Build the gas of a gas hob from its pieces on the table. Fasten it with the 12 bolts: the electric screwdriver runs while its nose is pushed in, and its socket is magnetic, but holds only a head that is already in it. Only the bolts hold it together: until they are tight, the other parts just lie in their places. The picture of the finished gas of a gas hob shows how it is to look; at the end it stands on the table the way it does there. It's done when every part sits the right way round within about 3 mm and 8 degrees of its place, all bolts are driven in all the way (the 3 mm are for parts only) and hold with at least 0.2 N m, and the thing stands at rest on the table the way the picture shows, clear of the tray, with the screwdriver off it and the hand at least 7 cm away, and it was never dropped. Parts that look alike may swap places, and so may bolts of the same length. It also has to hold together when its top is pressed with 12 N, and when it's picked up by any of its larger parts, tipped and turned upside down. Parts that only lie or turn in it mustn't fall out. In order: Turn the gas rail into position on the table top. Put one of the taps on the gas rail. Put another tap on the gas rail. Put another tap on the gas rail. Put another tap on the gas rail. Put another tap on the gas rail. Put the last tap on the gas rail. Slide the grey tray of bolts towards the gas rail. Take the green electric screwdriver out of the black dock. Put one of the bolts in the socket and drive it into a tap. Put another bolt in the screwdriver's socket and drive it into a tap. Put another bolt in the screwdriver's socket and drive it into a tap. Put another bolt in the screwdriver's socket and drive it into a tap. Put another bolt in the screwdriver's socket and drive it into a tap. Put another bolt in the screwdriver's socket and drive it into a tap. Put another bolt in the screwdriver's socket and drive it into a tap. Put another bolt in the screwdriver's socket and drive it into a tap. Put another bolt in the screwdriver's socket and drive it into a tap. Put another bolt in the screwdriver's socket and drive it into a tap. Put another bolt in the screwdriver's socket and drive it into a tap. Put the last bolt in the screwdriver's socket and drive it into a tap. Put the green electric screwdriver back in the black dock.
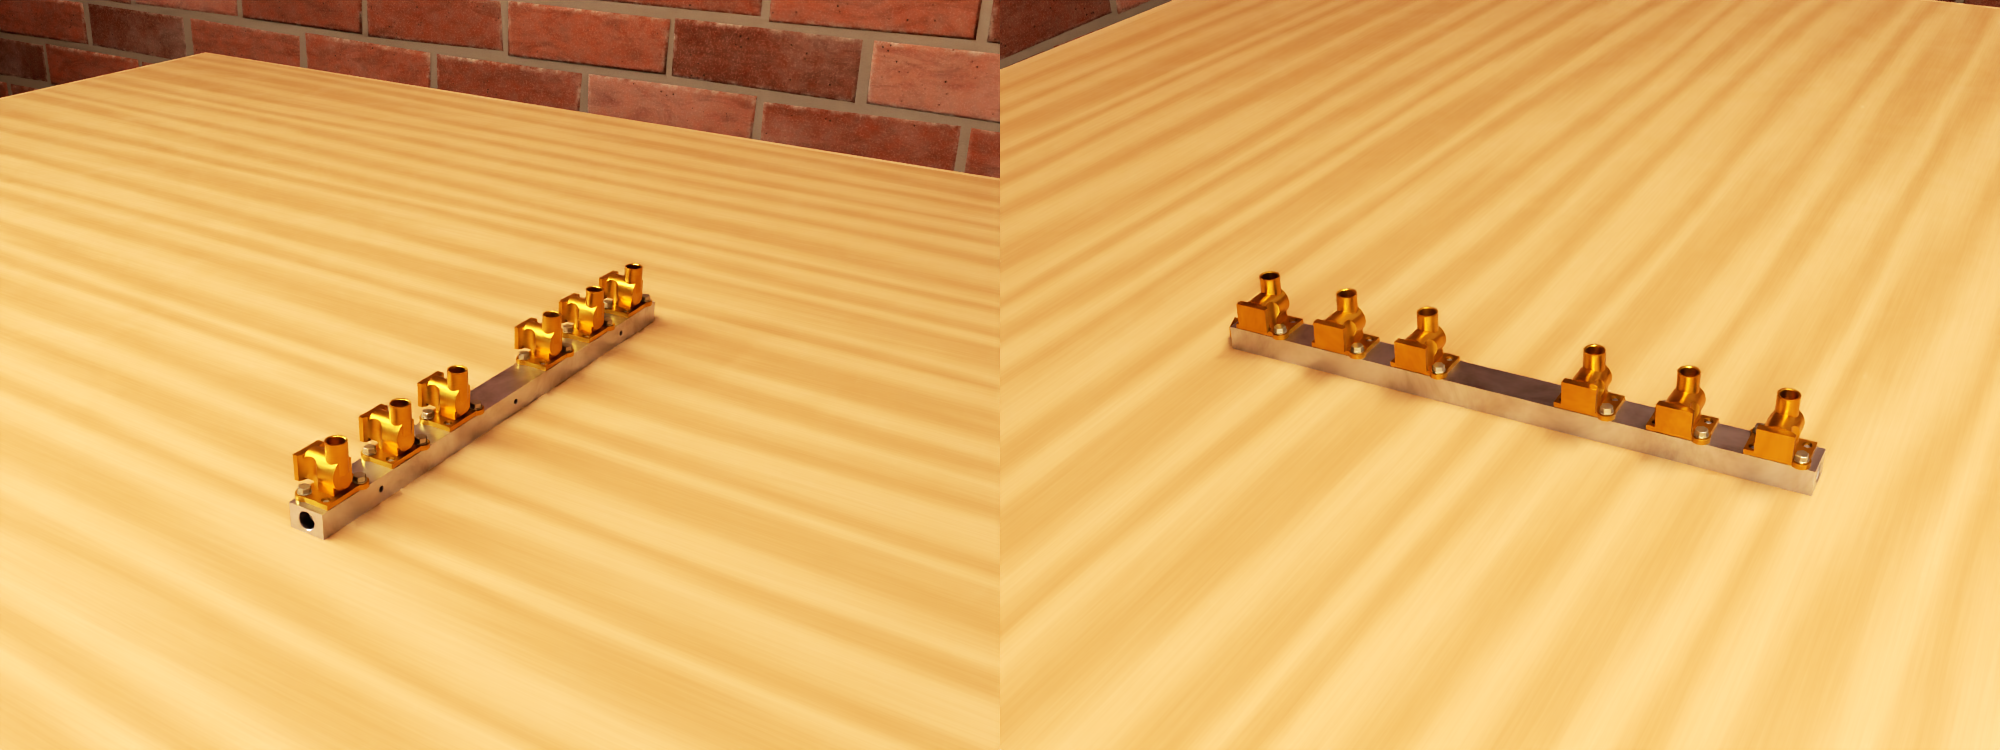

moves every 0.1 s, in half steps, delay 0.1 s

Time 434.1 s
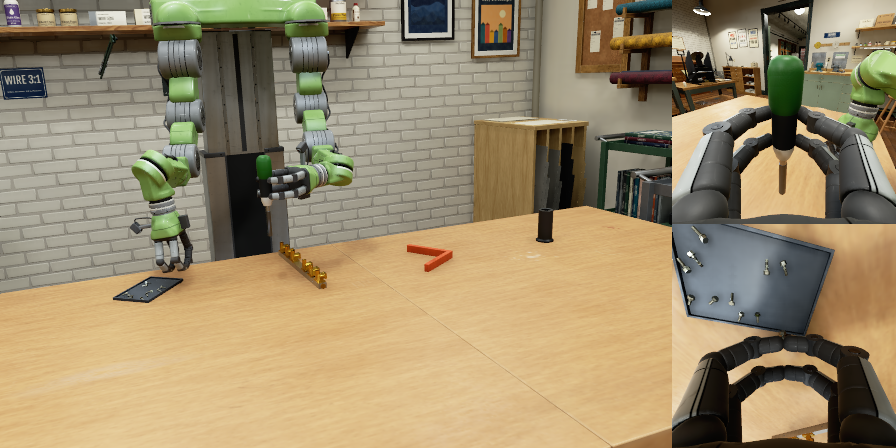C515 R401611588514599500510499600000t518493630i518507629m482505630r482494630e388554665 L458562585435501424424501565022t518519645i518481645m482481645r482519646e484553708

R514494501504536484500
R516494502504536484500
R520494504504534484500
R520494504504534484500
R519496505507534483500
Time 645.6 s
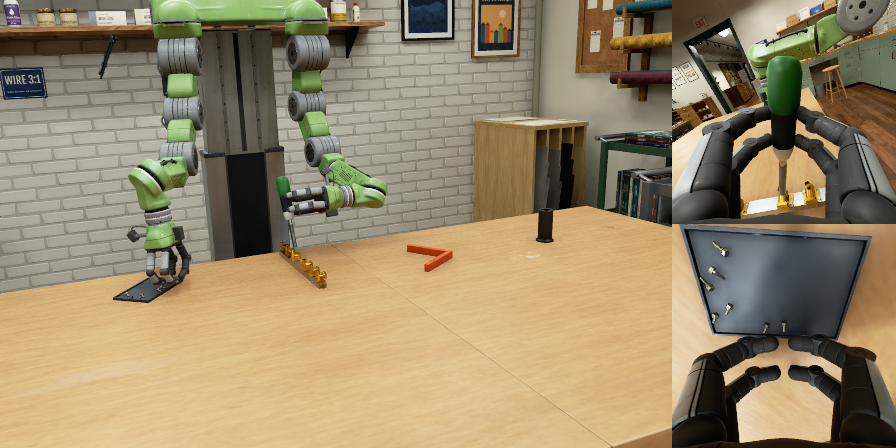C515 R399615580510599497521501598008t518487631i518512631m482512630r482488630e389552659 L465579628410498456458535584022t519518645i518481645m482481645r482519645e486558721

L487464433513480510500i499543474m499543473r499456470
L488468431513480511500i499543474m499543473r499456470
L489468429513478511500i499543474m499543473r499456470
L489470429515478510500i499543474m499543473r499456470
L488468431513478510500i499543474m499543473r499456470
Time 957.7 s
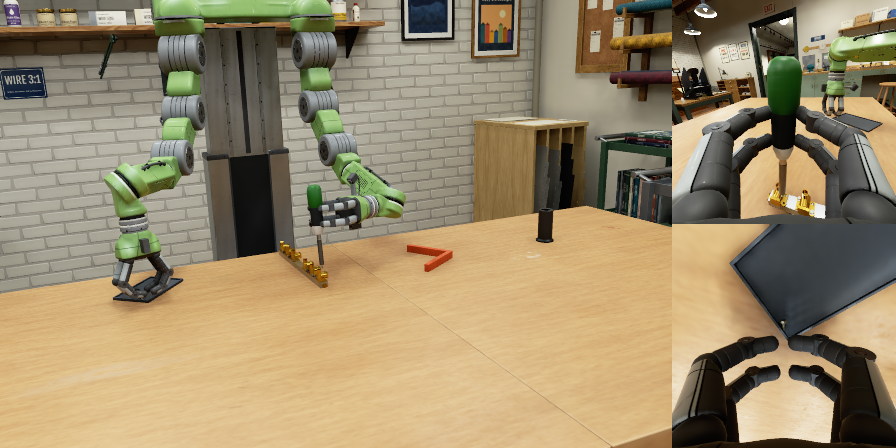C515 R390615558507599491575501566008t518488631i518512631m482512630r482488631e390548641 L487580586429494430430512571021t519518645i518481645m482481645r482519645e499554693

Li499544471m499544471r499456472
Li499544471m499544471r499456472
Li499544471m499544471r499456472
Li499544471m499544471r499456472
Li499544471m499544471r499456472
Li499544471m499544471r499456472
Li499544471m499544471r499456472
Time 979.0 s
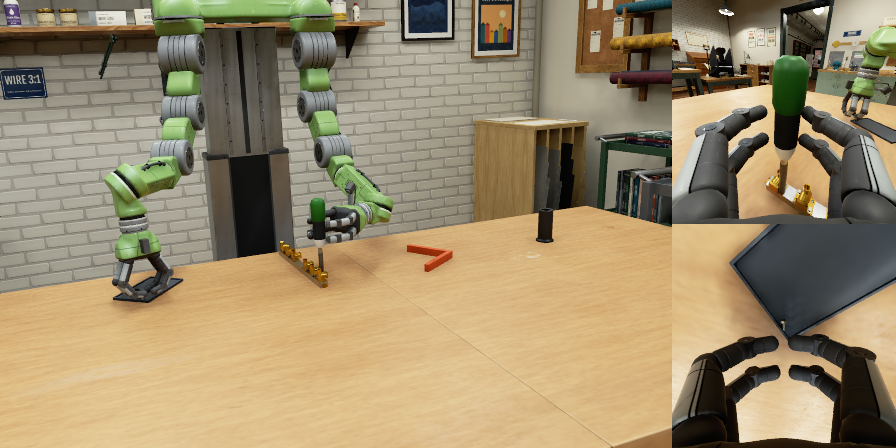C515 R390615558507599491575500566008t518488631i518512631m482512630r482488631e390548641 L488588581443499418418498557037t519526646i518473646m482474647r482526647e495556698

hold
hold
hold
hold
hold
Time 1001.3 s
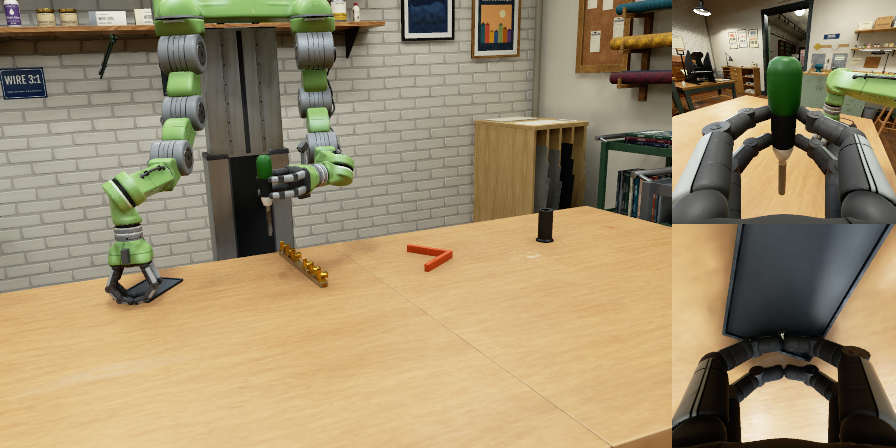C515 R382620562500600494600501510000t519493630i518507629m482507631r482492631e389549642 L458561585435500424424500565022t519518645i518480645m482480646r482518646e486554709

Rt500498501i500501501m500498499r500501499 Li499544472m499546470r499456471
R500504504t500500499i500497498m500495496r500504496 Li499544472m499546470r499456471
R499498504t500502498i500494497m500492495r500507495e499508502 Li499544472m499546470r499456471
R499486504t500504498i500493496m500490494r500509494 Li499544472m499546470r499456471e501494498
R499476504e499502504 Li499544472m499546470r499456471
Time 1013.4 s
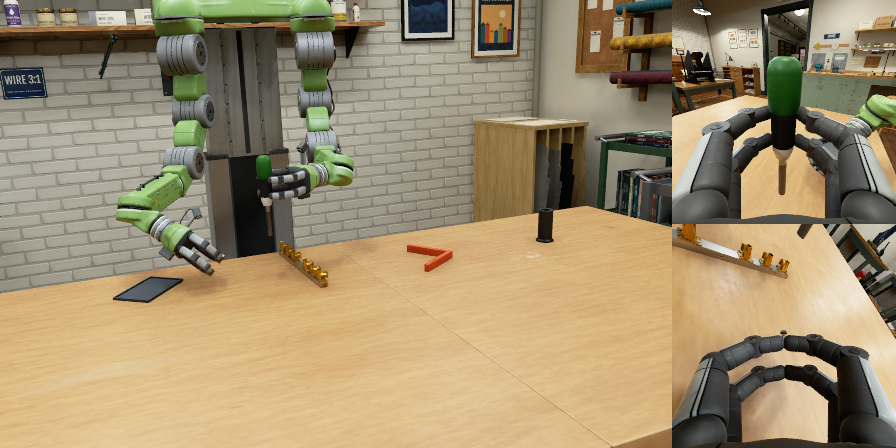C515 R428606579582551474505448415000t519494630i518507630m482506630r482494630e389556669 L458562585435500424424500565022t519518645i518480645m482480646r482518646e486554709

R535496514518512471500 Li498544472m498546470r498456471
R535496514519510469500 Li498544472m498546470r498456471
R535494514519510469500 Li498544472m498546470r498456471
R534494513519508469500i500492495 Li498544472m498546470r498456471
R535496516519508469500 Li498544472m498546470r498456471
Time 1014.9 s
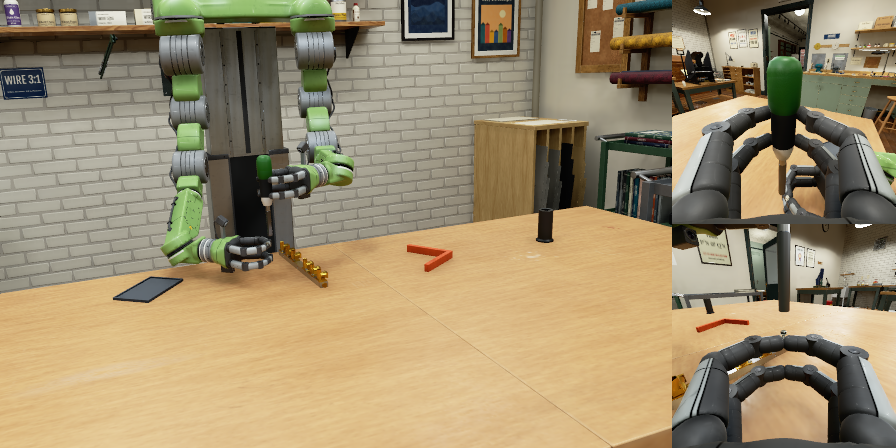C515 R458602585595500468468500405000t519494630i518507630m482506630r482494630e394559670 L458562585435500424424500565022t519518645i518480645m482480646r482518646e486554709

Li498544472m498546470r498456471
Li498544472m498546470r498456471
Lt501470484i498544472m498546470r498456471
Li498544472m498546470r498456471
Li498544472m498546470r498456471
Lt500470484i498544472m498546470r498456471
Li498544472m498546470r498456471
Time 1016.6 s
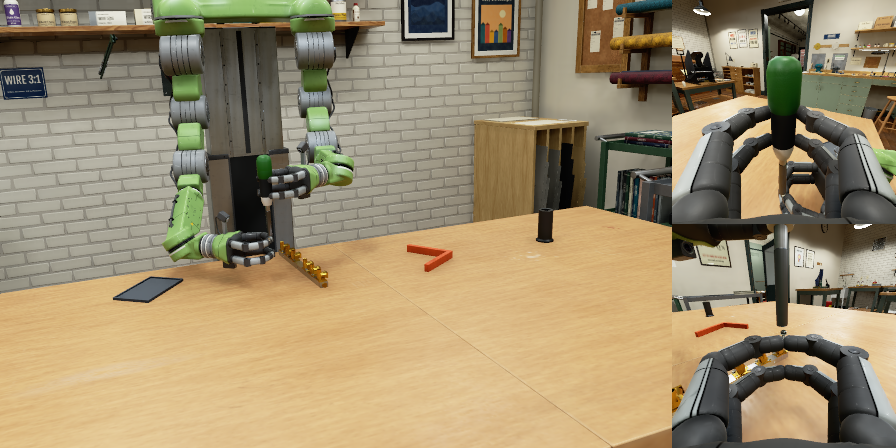C515 R459598585595500468468500405000t519494630i518507630m482506630r482494630e393559671 L458562585435500424424500565022t519518645i518480645m482481646r482518646e486554709

R500490504 Li499544472m499546470r499456471
R500490504 Li499544472m499546470r499456471
R501492503 Li499544472m499546470r499456471
Li499544472m499546470r499456471
Li499544472m499546470r499456471
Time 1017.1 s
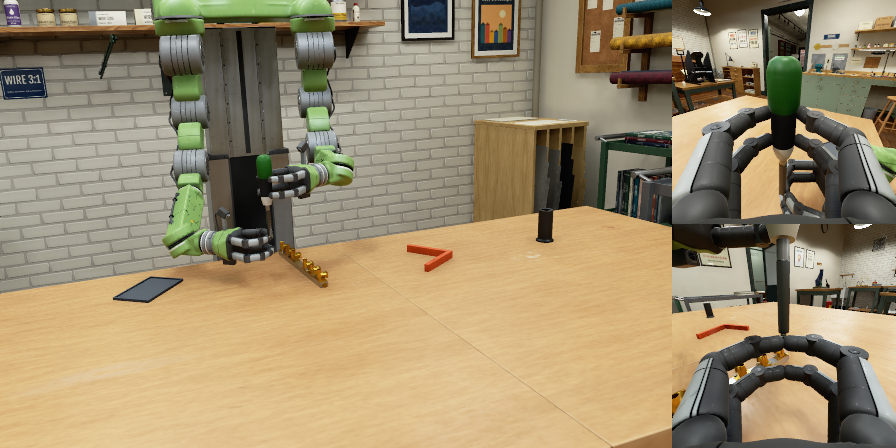C515 R459597585595500468468500405000t519494630i518507630m482506630r482494630e393559672 L458561585435500424424500565022t519518645i518480645m482481646r482518646e486554709

R499496502 Li499544472m499546470r499456471
R499496504 Li499544472m499546470r499456471
R497496503 Li499544472m499546470r499456471
R498496499 Li499544472m499546470r499455471
Li499544472m499546470r499455471
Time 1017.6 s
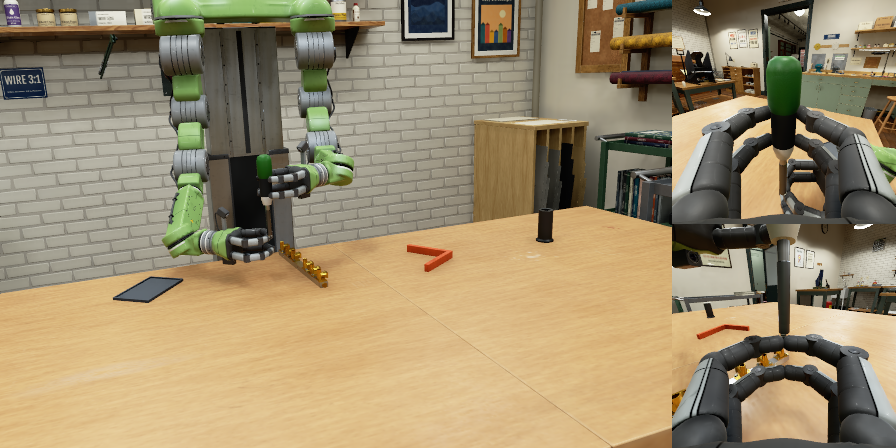C515 R458596585595500468468500405000t519493630i518507630m482506630r482494630e393559673 L458561585435500424424500565022t519518645i518480645m482481646r482519646e486554709

R503496499 Li499544472m499546470r499455471
R504498501 Li499544472m499546470r499456471
R501498503 Lt499470484i499544472m499546470r499456471
R499498504499500502500 Li499544472m499546470r499456471
Li499544472m499546470r499456471
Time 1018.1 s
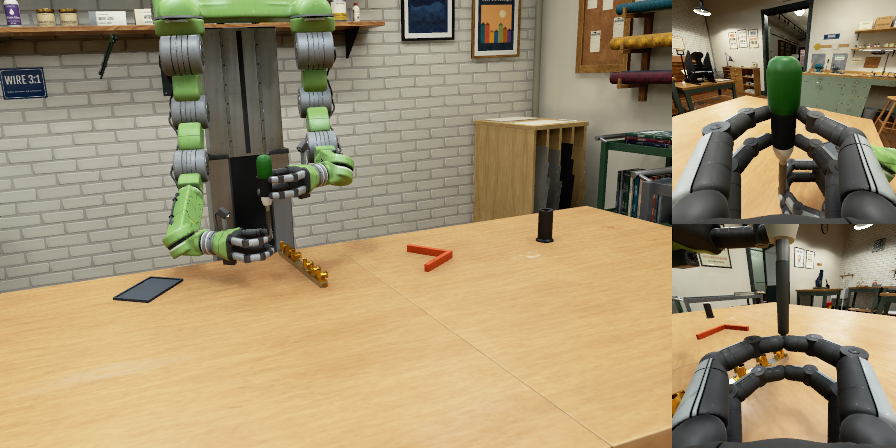C515 R459597585595500468468500405000t519493630i518507630m482506630r482494630e393559672 L458561585435500424424500565022t519518645i518480645m482481646r482518646e486554709

Li499544472m499546470r499455471
Li499544472m499546470r499455471
Lt500470484i499544472m499546470r499456471
Li499544472m499546470r499456471
Li499544472m499546470r499456471
Li499544472m499546470r499455471
Li499544472m499546470r499455471
R499496502t500505497i500490493m500489493r500511494 Li499544472m499546470r499455471
R499492502t500511493i500482486m500480486r500519487 Li499544472m499546470r499455471
R499490502t500517487i500474477m500472476r500527477 Li499544472m499546470r499455471
R499488502t500518486i500473475m500472475r500528475 Li499544472m499546470r499455471
R499486502i500472474m500472475 Li499544472m499546470r499455471
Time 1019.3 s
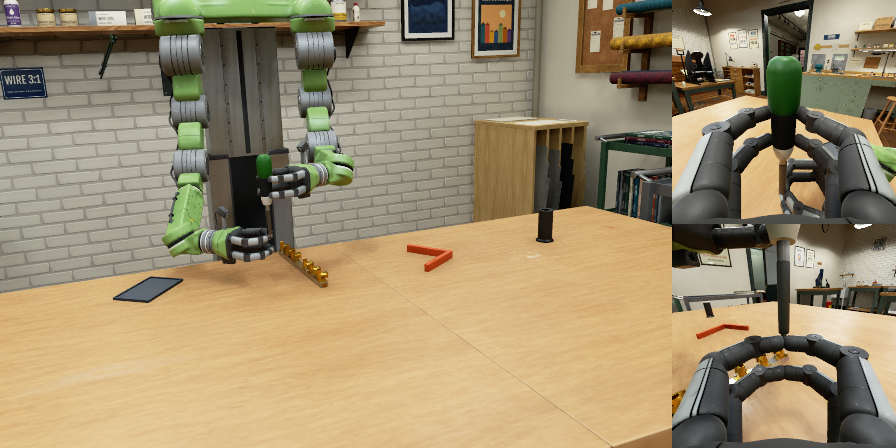C515 R459596585595500468468499405000t519494630i518507630m482505630r482495630e393559673 L458561585435500424424500565022t519518645i518480645m482481646r482518646e486554709

Li499544472m499546470r499455471
Rr500528476 Li499544472m499546470r499455471
Li499544472m499546470r499455471
Li499544472m499546470r499455471
R500496500 Li499544472m499546470r499455471
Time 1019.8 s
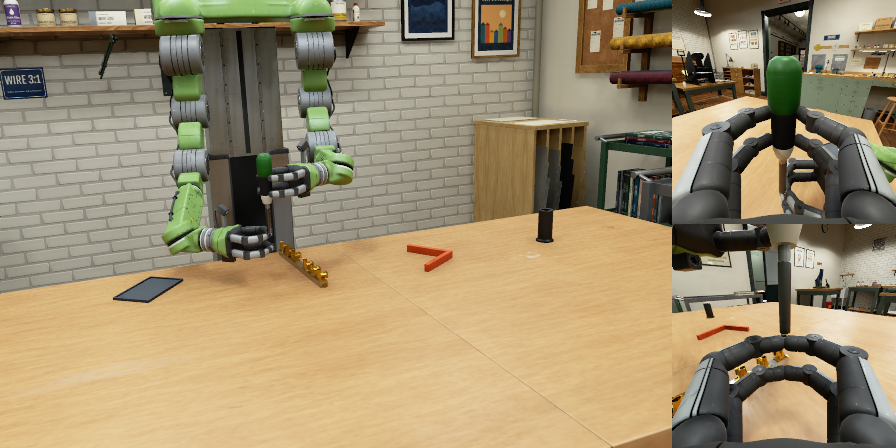C515 R459595585595500468468499405000t519494630i518507630m482505630r482495630e393559673 L458561585435500424424500565022t519518645i518480645m482481646r482518646e486553709

R500500500 Li499544472m499546470r499455471
Li499544472m499546470r499455471
R501500503 Li499544472m499546470r499456471
Li499544472m499546470r499456471
Li499544472m499546470r499456471
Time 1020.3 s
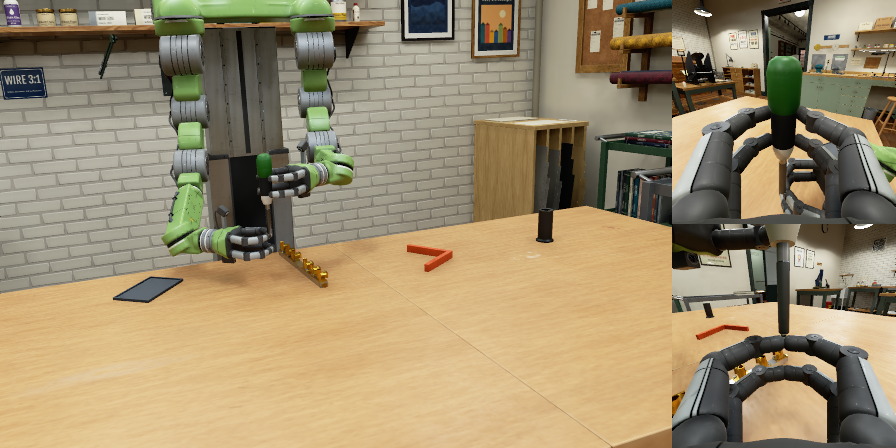C515 R459596585595500468468499405000t519494630i518507630m482505630r482495630e393559673 L458561585435500424424500565022t519518645i518480645m482481646r482518646e486554709

Li499544472m499546470r499455471
Li499544472m499546470r499455471
Li499544472m499546470r499455471
Li499544472m499546470r499455471
Li499544472m499546470r499455471
Li499544472m499546470r499455471
R499498502 Li499544472m499546470r499455471
R499502502 Li499544472m499546470r499455471
R499502502 Li499544472m499546470r499455471
R501500503 Li499544472m499546470r499455471
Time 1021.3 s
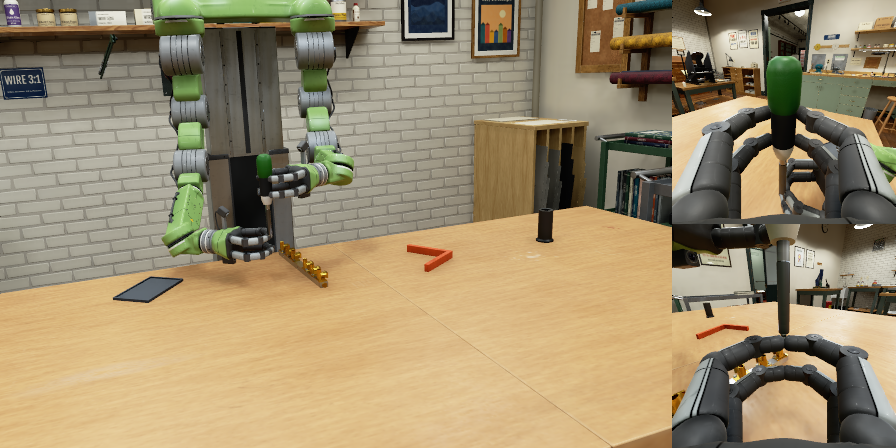C515 R459596585595500468468499405000t519494630i518507630m482505630r482495630e393559672 L458561585435500424424500565022t519518645i518480645m482481646r482518646e486554709

R501496503 Li499544472m499546470r499456471
Li499544472m499546470r499456471
R500496504 Li499544472m499546470r499456471
R499496504 Li499544472m499546470r499456471
R497496501 Li499544471m499546470r499455470
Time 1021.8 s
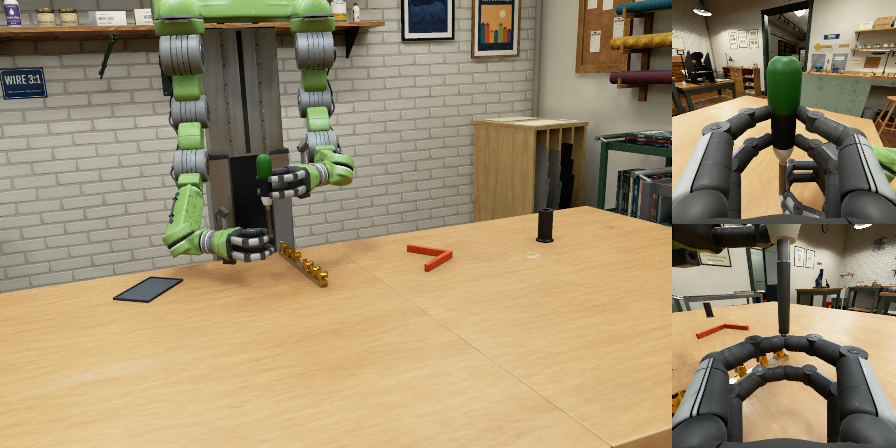C515 R459596585595500468468499405000t519494630i518507630m482505630r482495630e393559673 L458561585435500424424500565022t519518645i518480645m482481646r482518646e486554709

R498496499 Li499544471m499546470r499455470
R501496498 Li499544471m499546470r499455470
R502496501 Li499544472m499546470r499455471
R504496501 Li499544472m499546470r499456471
R501496503 Li499544472m499546470r499456471
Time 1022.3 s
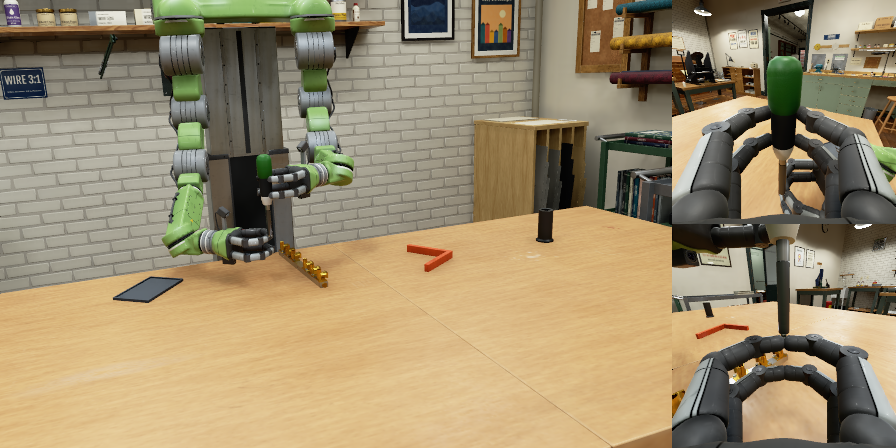C515 R459596585595500468468499405000t519494630i518507630m482505630r482495630e393559672 L458561585435500424424500565022t519518645i518480645m482481646r482518646e486554709

Rt500517487 Li499544472m499546470r499456471
R497496503 Li499544472m499546470r499456471
Li499544472m499546470r499455471
Li499544472m499546470r499455470
Li499544472m499546470r499455470
Li499544472m499546470r499455470
Li499544472m499546470r499455470
Li499544472m499546470r499455470
Li499544472m499546470r499455470
Li499544472m499546470r499455470
R499492502 Li499544472m499546470r499455470
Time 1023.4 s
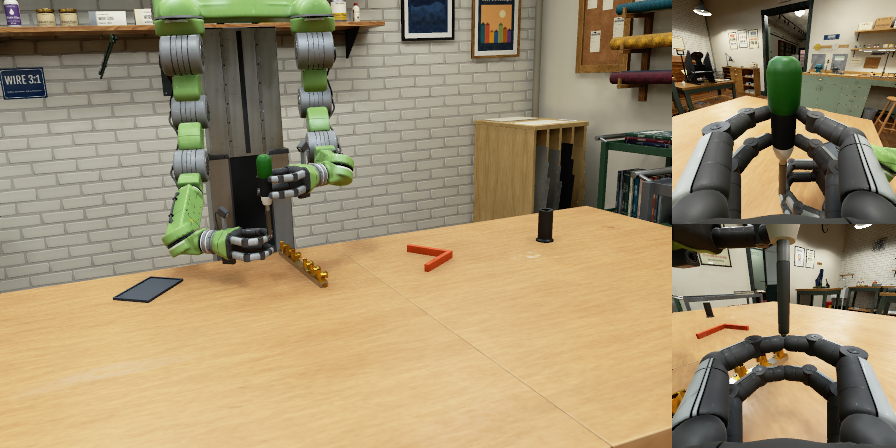C515 R459596585595500468468499405000t519494630i518507630m482505630r482495630e393559673 L458561585435500424424499565022t519518645i518480645m482481646r482518646e486554709

R500488500 Li499544472m499546470r499455470
R500486500 Li499544472m499546470r499455470
R499486502 Li499544472m499546470r499455470
Li499544472m499546470r499455470
Li499544472m499546470r499455470
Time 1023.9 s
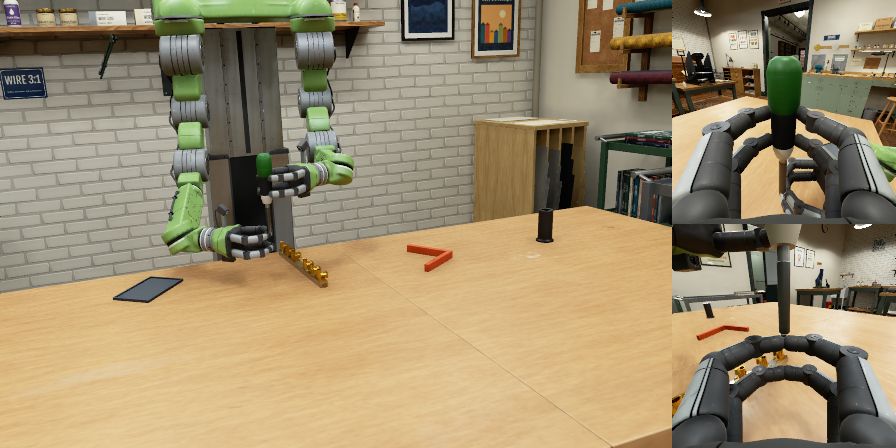C515 R458595585595500468468500405000t519494630i518507630m482505630r482495630e393559673 L458560585435499424424500565022t519518645i518480645m482481646r482518646e486553709

Li499544472m499546470r499455470
Li499544472m499546470r499455470
R502498501 Li499544472m499546470r499455470
R499500502 Li499544472m499546470r499455470
R499500502 Li499544472m499546470r499455470
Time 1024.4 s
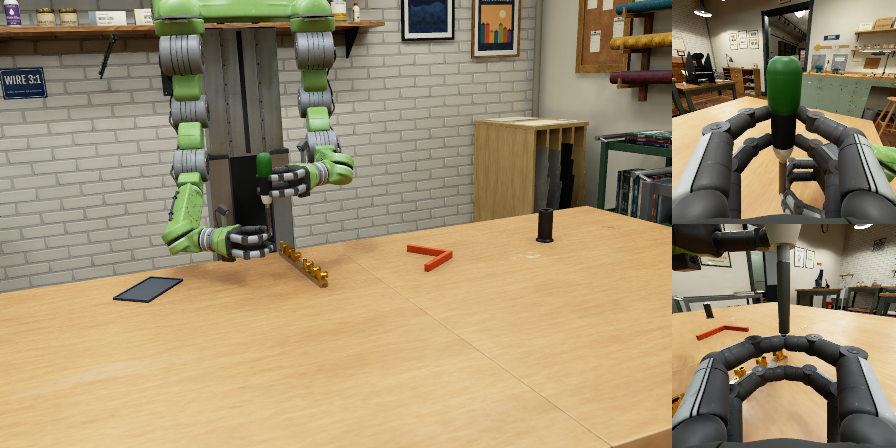C515 R459595585595500468468499405000t519494630i518507630m482505630r482495630e393559673 L458560585435500424424500565022t519518645i518480645m482481646r482518646e486553709

R499500502 Li499544472m499546470r499455470
Li499544472m499546470r499455470
Li499544472m499546470r499455470
Li499544472m499546470r499455470
Li499544472m499546470r499455470
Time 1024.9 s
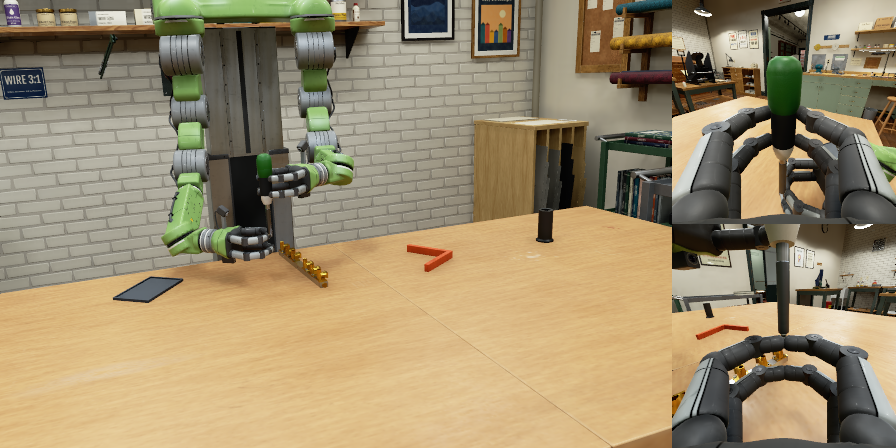C515 R458595585595500468468499405000t519494630i518507630m482505630r482495630e393559673 L458561585435500424424500565022t519518645i518480645m482481646r482518646e486554709

Li499544472m499546470r499455470
Li499544472m499546470r499455470
Ri500472473 Li499544472m499546470r499455470
Li499544472m499546470r499455470
R499500502m500472476 Li499544472m499546470r499455470
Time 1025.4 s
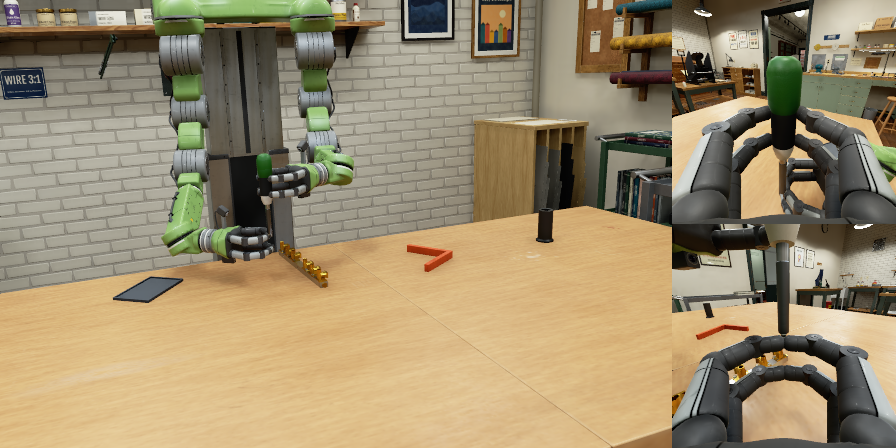C515 R458596585595500468468499405000t519494630i518507630m482505630r482495630e393559673 L458561585435500424424500565022t519518645i518480645m482481646r482518646e486554709

R501504503t500516488i500473475m500473477r500527477 Li499544472m499546470r499455470
R502504501t499515489i500475477m500474479r500525479 Li499544472m499546470r499455470
R502498501t499513492i501477481m500477483r500523483 Li499544472m499546470r499455470
Rt500511493i501480484m500480486r500520486 Li499544472m499546470r499456470
R500498506i501479482m500479485r500520485 Li499544472m499546470r499456470
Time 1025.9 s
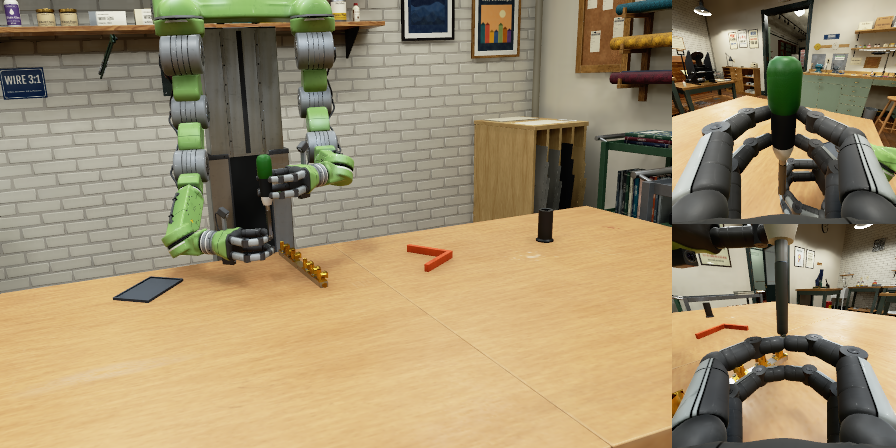C515 R459596585595500468468499405000t518494630i518507630m482505630r482495630e393559672 L458561585435500424424500565022t519518645i518480645m482481646r482518646e486554709

Rt500512492m500479484r500521484 Li499544472m499546470r499456470
R499496504t500513491i500478481m500478483 Li499544472m499546470r499455470
R498496499m500477483r500522483 Li499544472m499546470r499455470
R499498497i500477479m500477482r500523482 Li499544472m499546470r499455470
Rt500514490i500476479m500476481 Li499544472m499546470r499455470
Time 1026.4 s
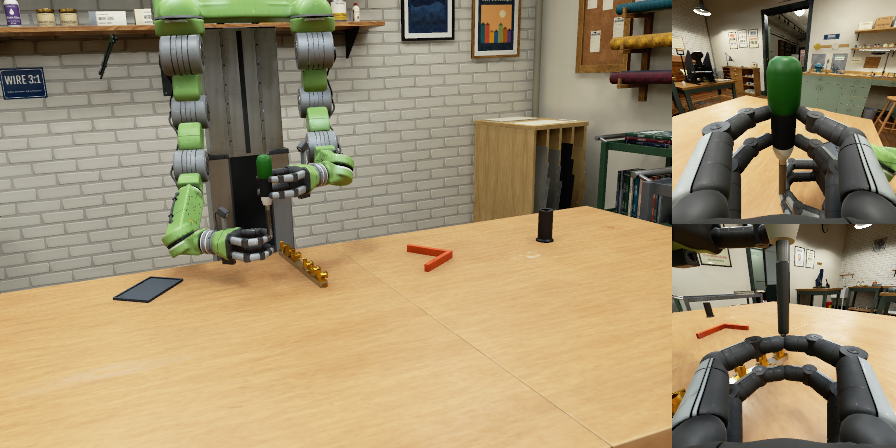C515 R458596585595500468468499405000t518494630i518507630m482505630r482495630e393559672 L458561585435500424424500565022t519518645i518480645m482481646r482518646e486554709

R503498503i500476478r500524481 Li499544472m499546470
Rt500515489i500475477m500475480r500525480 Li499544472m499546470
R500496504m500474479 Li499544472m499546470
Rt500516489i500474476r500526479 Li499544472m499546470
Rt500516488i500474475m500473478r500526478 Li499544472m499546470r499455470
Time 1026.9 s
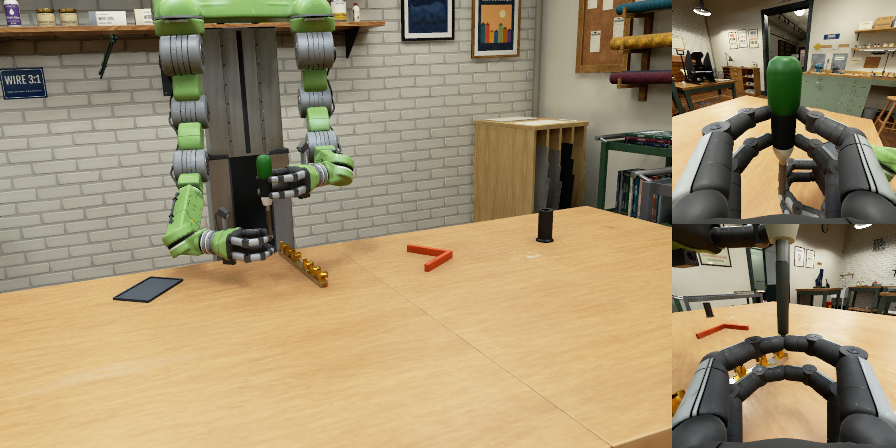C515 R459596585595500468468499405000t518494630i518507630m482505630r482495630e393559672 L458561585435500424424500565022t519518645i518480645m482481646r482518646e486554709

Ri500473474m500473477r500527477 Li499544472m499546470r499455470
Rt500517487m500472476 Li499544472m499546470r499455470
Ri500472473r500528476 Li499544472m499546470r499455470
Li499544472m499546470r499455470
Li499544472m499546470r499455470
Li499544472m499546470
Li499544472m499546470r499455470
R499496502 Li499544472m499546470
R499492502 Li499544472m499546470
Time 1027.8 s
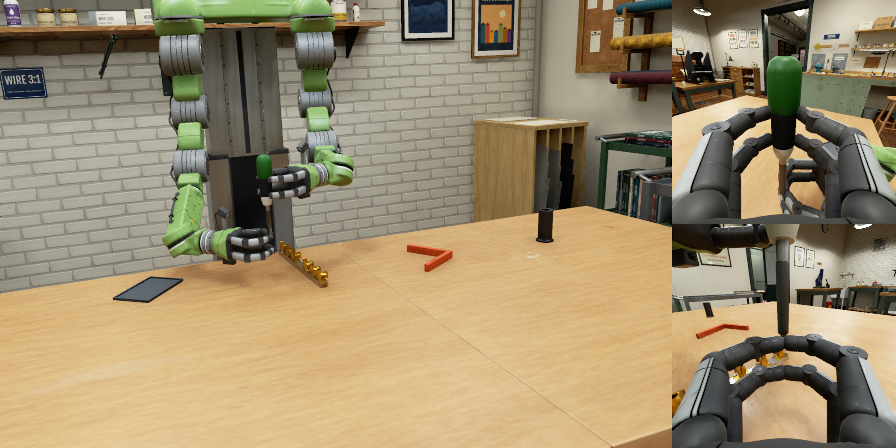C515 R459596585595500468468499405000t518494630i518507630m482505630r482495630e393559672 L458561585435500424424500565022t519518645i518480645m482481646r482518646e486554709

R499488504 Li499544472m499546470r499455470
R499486502 Li499544472m499546470r499455470
R497488501 Lm499546470r499455470
Li499544472m499546470r499455470
Li499544472
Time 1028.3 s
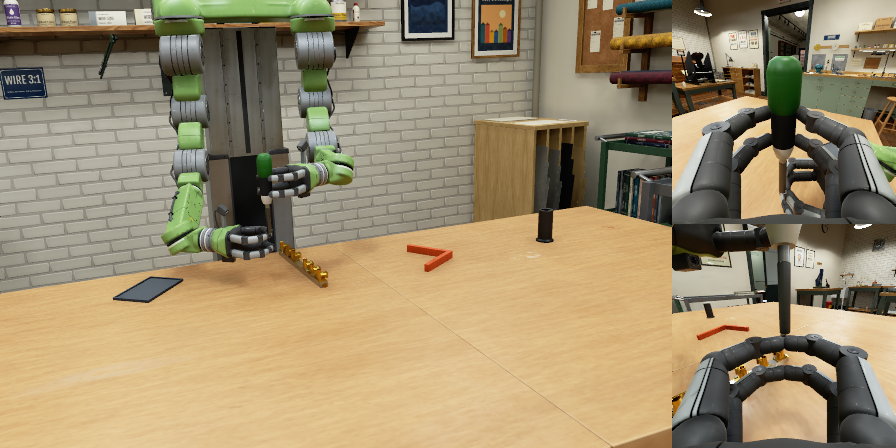C515 R458595585595500468468500405000t518494630i518507630m482505630r482495630e393559673 L458561585435500424424500565022t519518645i518480645m482481646r482518646e486553709

hold
hold
R502498501
hold
R501500503
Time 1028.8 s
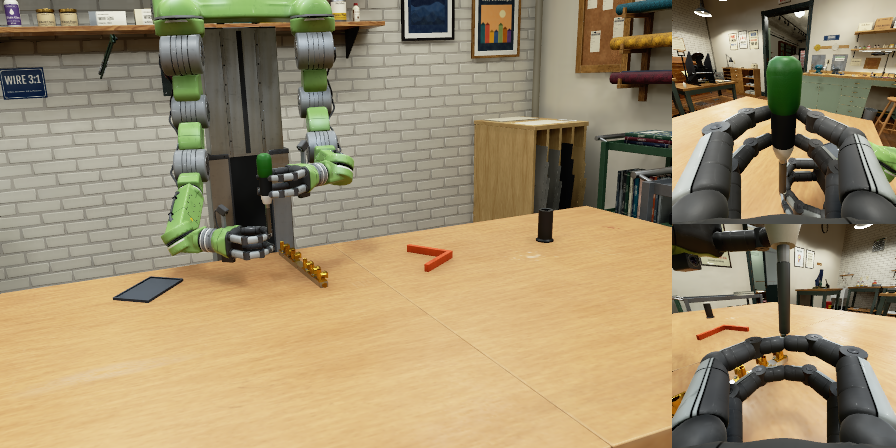C515 R459595585595500468468499405000t518494630i518507630m482505630r482495630e393559673 L458561585435499424424500565022t519518645i518480645m482481646r482518646e486554709

hold
R501498503
Ri499472473
Ri499472473
R499496502i499472473
Ri499472473
Ri499472473
Ri499472473
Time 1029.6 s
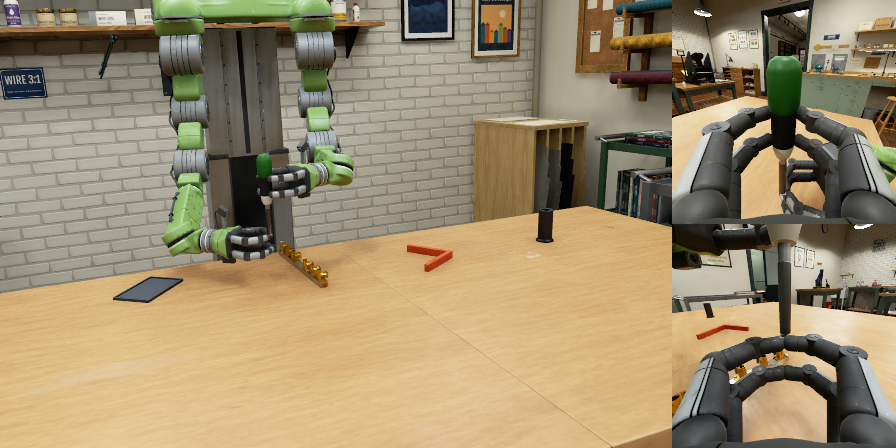C515 R459596585595500468468499405000t518494630i518507630m482505630r482495630e393559673 L458561585435500424424500565022t519518645i518480645m482481646r482518646e486554709

Ri499472473
R499498502t501517487i499472473
R499504502i499472473
Ri499472473
Ri499472472m500472475
R501498503i499472473
Ri499472473
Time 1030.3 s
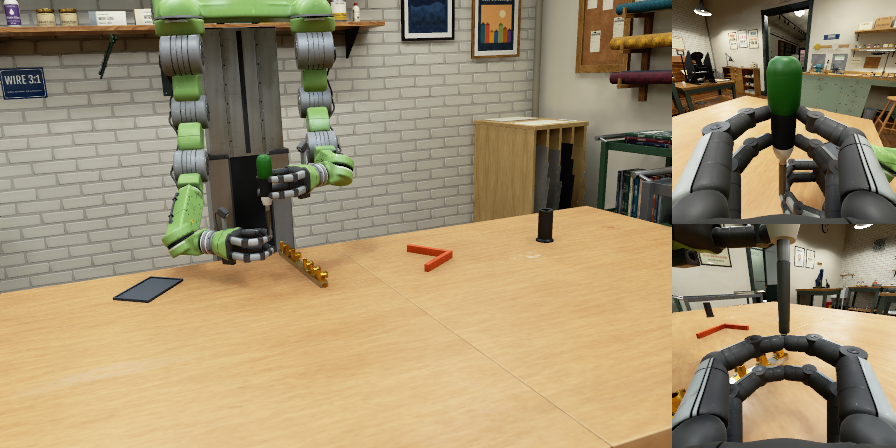C515 R459597585595500468468499405000t519494630i518507630m482505630r482495630e393559672 L458561585435500424424500565022t519518645i518480645m482481646r482518646e486554709

R499496504i499472473
R496496500i499472473
Ri499472473
Ri499472473
R502496501i499472473
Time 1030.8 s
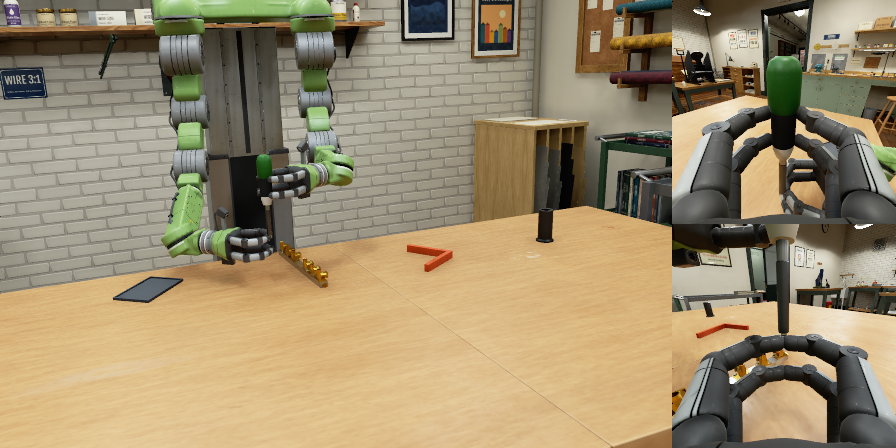C515 R458597585595500468468499405000t519494630i518507630m482505630r482495630e393559672 L458561585435500424424500565022t519518645i518480645m482481646r482518646e486554709

R504496501i499472473
Ri499472473
R501496503i499472473
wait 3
R499496502
Ri499472472
Ri499472472
Ri499472472
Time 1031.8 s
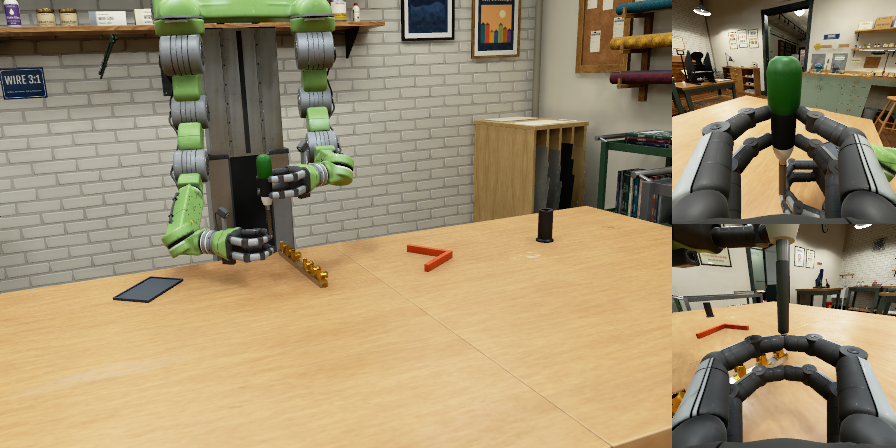C515 R459596585595500468468499405000t519494630i518507630m482505630r482495630e393559672 L458561585435500424424500565022t519518645i518480645m482481646r482518646e486554709

Ri499472472
Ri499472472
R501494503i499472472
R499488502i499472472
R499484502i499472472
R501486503i499472472
R501488503i499472472
Ri499472472
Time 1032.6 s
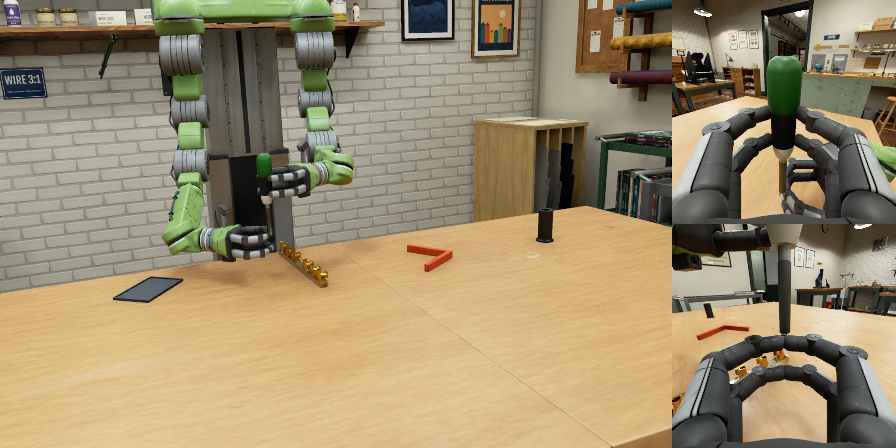C515 R459595585595500468468499405000t519494630i518507630m482505630r482495630e393559674 L458560585435500424424500565022t519518645i518480645m482481646r482518646e486553709

Ri499472472
Ri499472472
R500496500i499472472
R500498500
R502500501
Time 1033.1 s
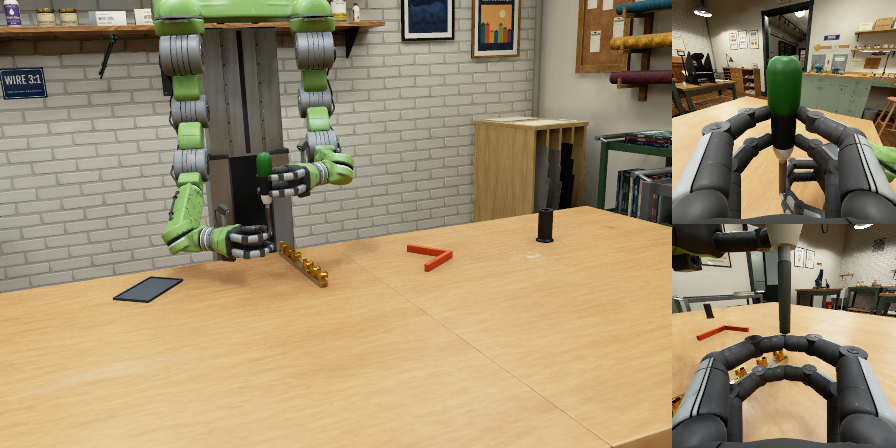C515 R459595585595500468468499405000t519494630i518507630m482505630r482495630e393559673 L458560585435500424424500565022t519518645i518480645m482481646r482518646e486553709

R499500502
hold
hold
hold
hold
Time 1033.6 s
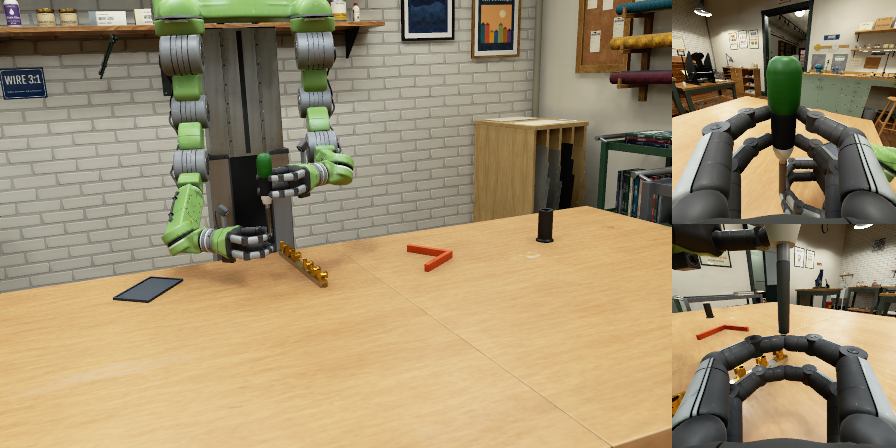C515 R459595585595500468468499405000t519494630i518507630m482505630r482495630e393559673 L458561585435500424424500565022t519518645i518480645m482481646r482518646e486554709

hold
hold
hold
hold
R501496503
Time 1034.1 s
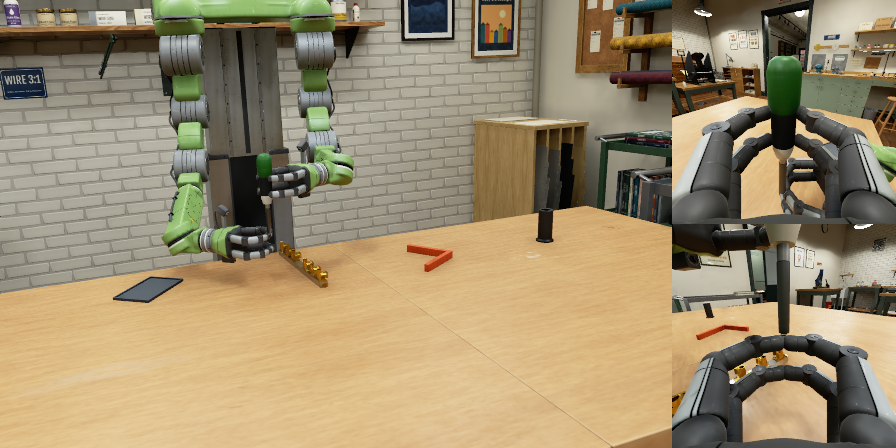C515 R459595585595500468468499405000t519494630i518507630m482505630r482495630e393559673 L458561585435500424424500565022t519518645i518480645m482481646r482518646e486554709

R501500503
R499506502
R499504502
R501498503
hold
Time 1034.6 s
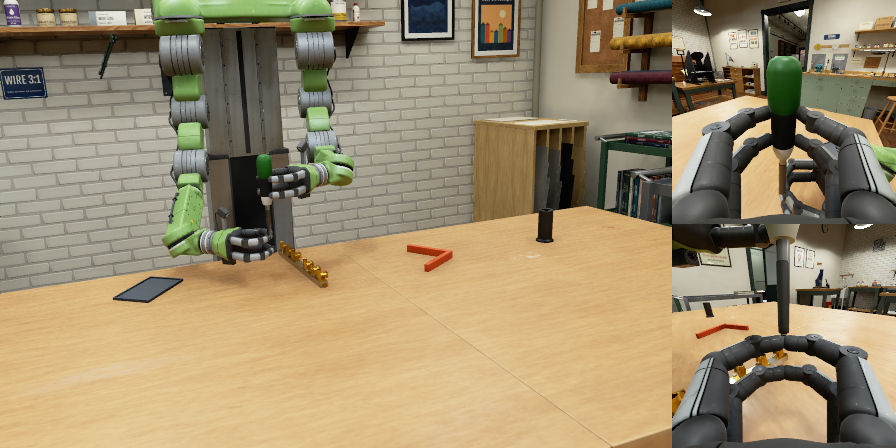C515 R459596585595500468468499405000t519494630i518507630m482505630r482495630e393559672 L458561585435500424424500565022t519518645i518480645m482481646r482518646e486554709

R500496504
hold
R497496501
R498496499
R501496498
